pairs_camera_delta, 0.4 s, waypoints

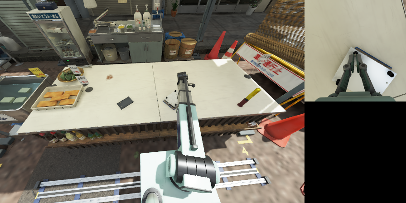R 319 -68 1024, 30 64 71, -26 77 -59, 6. Base. Head -5 52. Camera 852, 0 -61 -79

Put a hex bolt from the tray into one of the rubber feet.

position x=+0 y=+4 z=+5 grip=-5 | base forward=+0 left=+1 turn_left=+0.0 | head pan=-0.7 tilt=-0.1
